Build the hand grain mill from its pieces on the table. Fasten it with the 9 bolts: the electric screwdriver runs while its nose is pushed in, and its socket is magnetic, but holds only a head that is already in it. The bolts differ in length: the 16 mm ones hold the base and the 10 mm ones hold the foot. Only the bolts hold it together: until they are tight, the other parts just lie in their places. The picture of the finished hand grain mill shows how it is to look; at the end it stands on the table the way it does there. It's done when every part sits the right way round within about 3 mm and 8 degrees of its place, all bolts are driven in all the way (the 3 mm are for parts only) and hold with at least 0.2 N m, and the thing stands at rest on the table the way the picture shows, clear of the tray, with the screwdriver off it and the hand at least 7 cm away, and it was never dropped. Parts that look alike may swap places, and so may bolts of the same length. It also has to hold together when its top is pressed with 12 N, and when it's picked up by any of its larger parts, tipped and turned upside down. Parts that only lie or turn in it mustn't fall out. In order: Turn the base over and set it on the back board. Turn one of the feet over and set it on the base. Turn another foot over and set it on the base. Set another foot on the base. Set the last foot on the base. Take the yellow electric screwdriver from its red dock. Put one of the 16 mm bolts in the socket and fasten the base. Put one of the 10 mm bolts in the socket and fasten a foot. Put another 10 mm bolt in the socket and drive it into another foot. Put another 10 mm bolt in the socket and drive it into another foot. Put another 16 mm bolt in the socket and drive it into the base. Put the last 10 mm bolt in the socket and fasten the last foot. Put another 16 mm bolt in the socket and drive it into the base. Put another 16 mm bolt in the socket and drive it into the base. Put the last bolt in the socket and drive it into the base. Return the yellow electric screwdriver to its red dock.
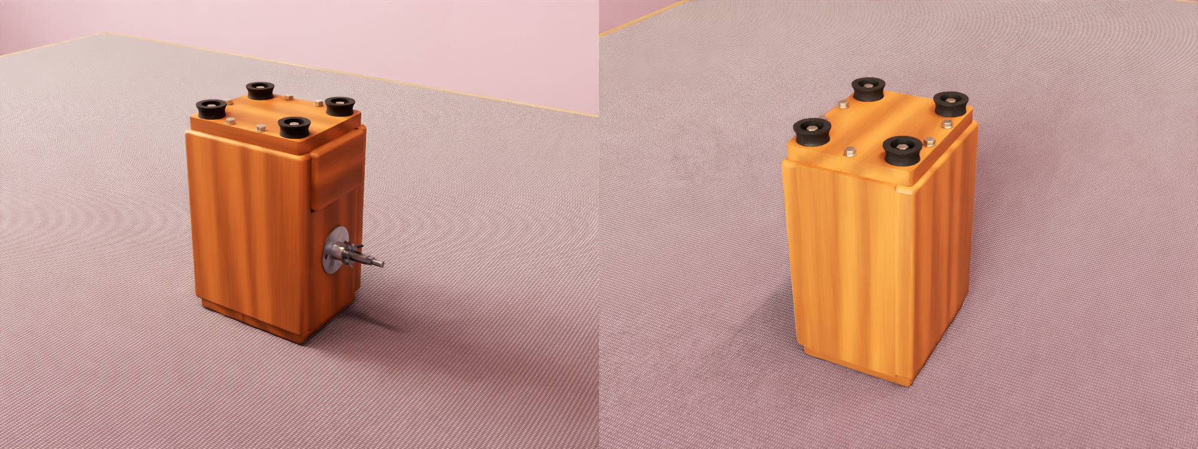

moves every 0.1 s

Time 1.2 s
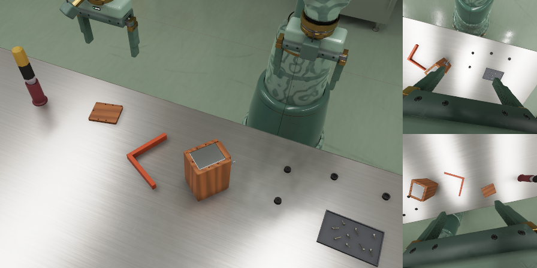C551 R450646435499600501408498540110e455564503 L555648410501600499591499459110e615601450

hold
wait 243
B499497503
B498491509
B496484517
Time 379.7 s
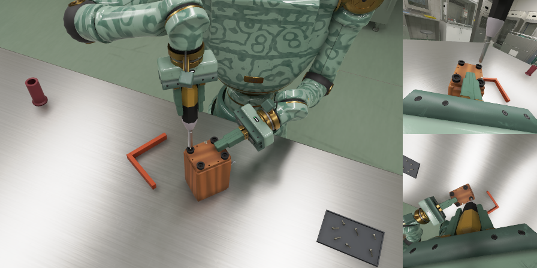C551 R495659396502599488403499476034e436632440 L510694398413522457456500590000e592715476

R499504499
R500503499
R500502499
R500502499
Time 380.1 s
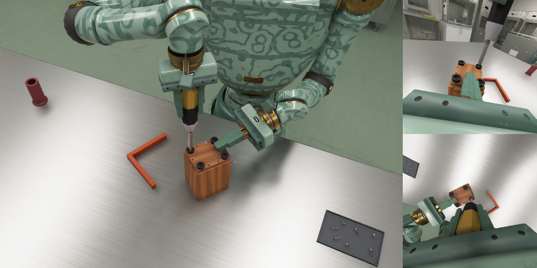C551 R495660396502599488403499476034e436633440 L510694398413522457456500590000e592715476

R499502499
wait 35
R499500499
hold
R499501499
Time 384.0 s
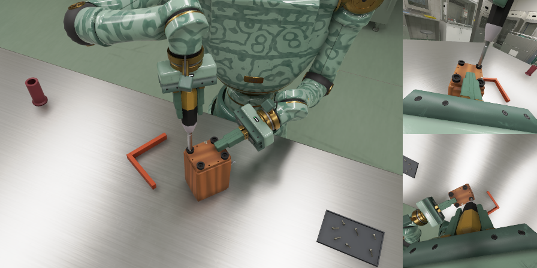C551 R494661396502599488403499476034e436633440 L510694398413522457456500590000e592715476

hold
R500501499
R500501499
R500501499
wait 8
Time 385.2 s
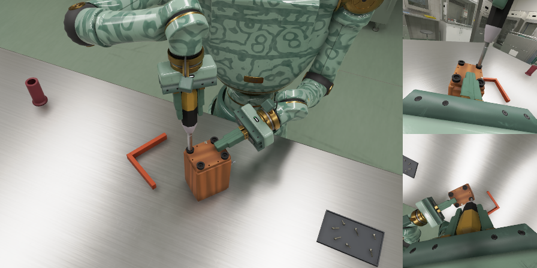C551 R494662396502599488403499476034e436634440 L510694398413522457456500590000e592715476

hold
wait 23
R500501499
hold
R501501500
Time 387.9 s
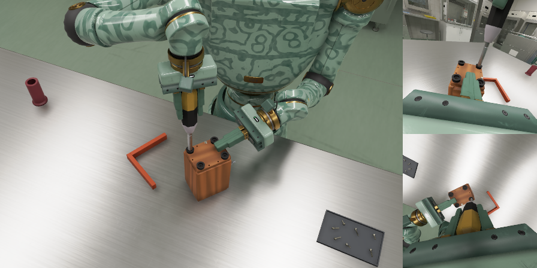C551 R494662396501599488403499476034e436634440 L510694398413522457456500590000e592715476

R501501500500500500500
R501501500
R501501498
R500501498
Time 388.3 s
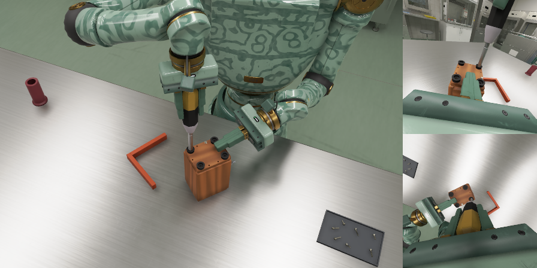C551 R495662397501599488403498476034e436634440 L510694398413522457456500590000e592715476

R499501499
R499501500
R499501499
hold
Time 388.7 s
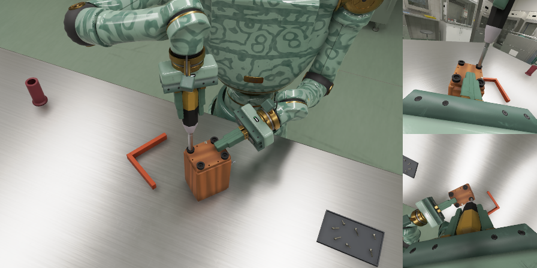C551 R495662397501599488403498476034e436634440 L510694398413522457456500590000e592715476

R499501498
hold
hold
hold
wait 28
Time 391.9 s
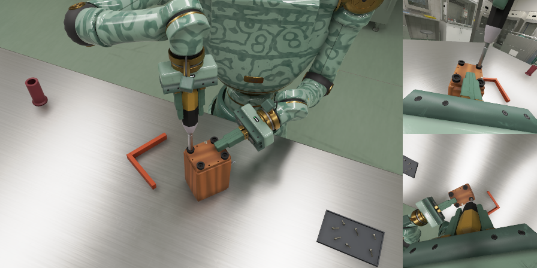C551 R495662397502599488403499476034e436634440 L510694398413522457456500590000e592715476

hold
R499502499
R499504498
R499505498
hold
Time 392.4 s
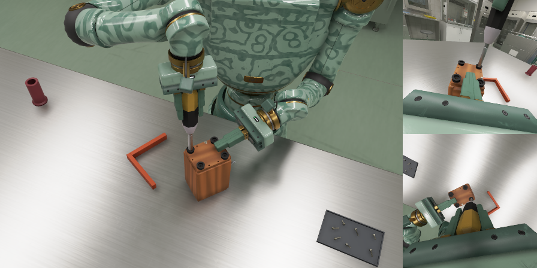C551 R495662396502599488403499476034e436634440 L510694398413522457456500590000e592715476

R499504498
hold
hold
hold
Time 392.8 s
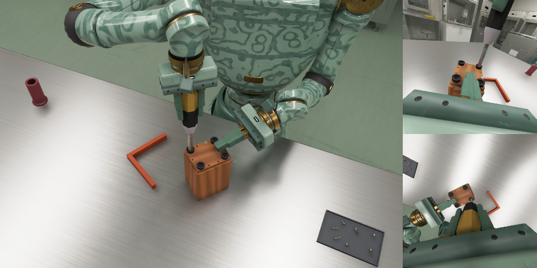C551 R495663396502599488403499476034e436634440 L510694398413522457456500590000e592715476

hold
hold
R500503499
hold
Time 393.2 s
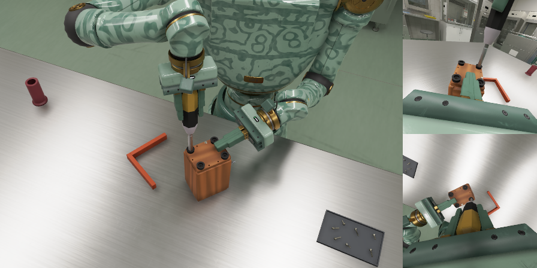C551 R495663397501599488403498476034e436634440 L510694398413522457456500590000e592715476

hold
R499504498
hold
hold
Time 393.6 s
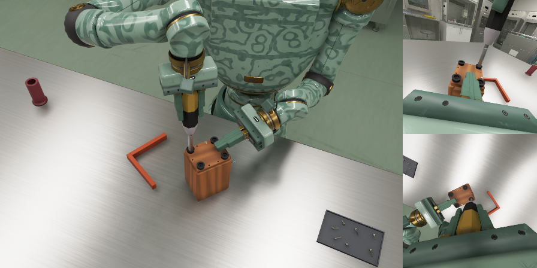C551 R495663396502599488403499476034e436635440 L510694398413522457456500590000e592715476

hold
hold
hold
R499504499
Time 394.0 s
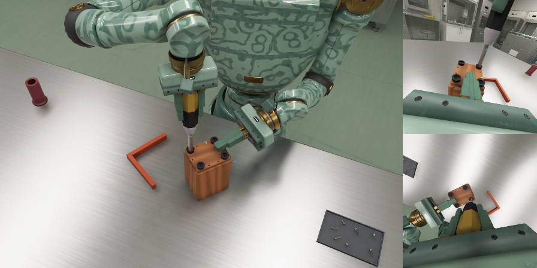C551 R495663396502599488403499476034e436635440 L510694398413522457456500590000e592715476

hold
hold
hold
R500504498
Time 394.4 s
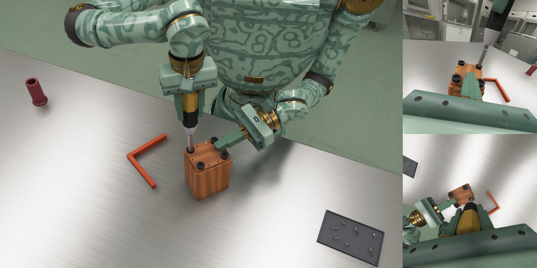C551 R495663397502599488403499476034e436635440 L510694398413522457456500590000e592715476

hold
hold
hold
hold
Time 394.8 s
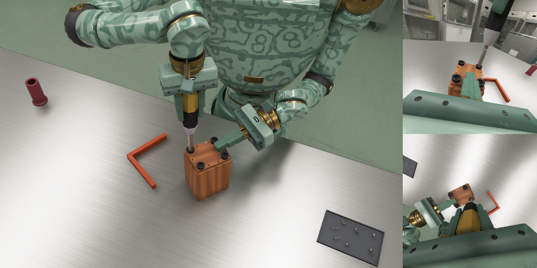C551 R495663396501599488403498476034e436635440 L510694398413522457456500590000e592715476

R499504498
hold
hold
hold
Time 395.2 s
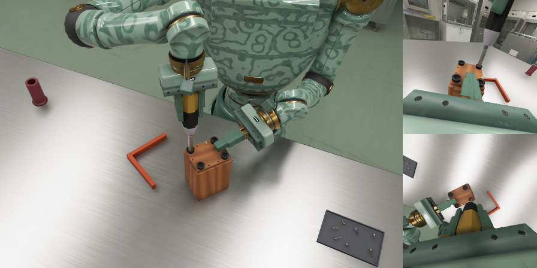C551 R495664396502599488403499476034e436635440 L510694398413522457456500590000e592715476

hold
hold
hold
hold
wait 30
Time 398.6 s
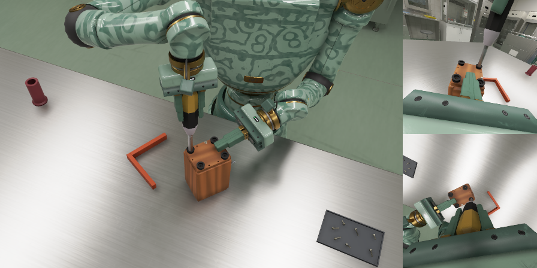C551 R495664396501599488403499476034e436635440 L510694398413522457456500590000e592715476

hold
hold
hold
hold
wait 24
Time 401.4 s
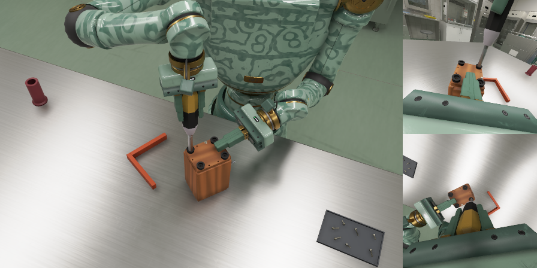C551 R495664396501599488403499476034e436635440 L510694398413522457456500590000e592715476

hold
hold
hold
hold
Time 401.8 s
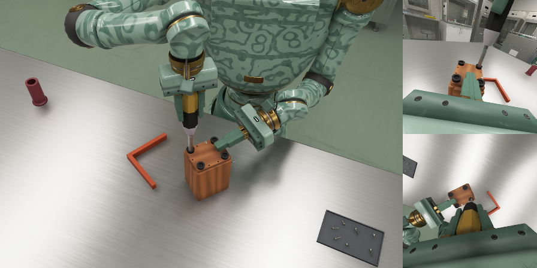C551 R495664396501599488403499476034e436635440 L510694398413522457456500590000e592715476

hold
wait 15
R499502499
R499500499
R499496498
